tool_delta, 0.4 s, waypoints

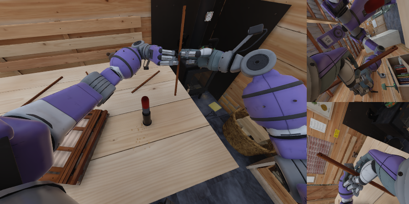R 110 188 389, -99 -1 13, 12 43 90, 24, tips 15 27 125, 24 66 125, 6 66 125, -10 40 66. L 105 214 376, 98 3 -20, 18 36 91, 0, tips 18 -36 106, 18 -58 108, 6 -45 63, -10 -43 55. Base. Head 24 51. Camera 491, 0 78 63, 100 0 0

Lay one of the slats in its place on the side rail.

R501500503500500500491t500509498i500498499m500498499r500500498 L500500500500500500501t501492496i502507496m500500500r500501501
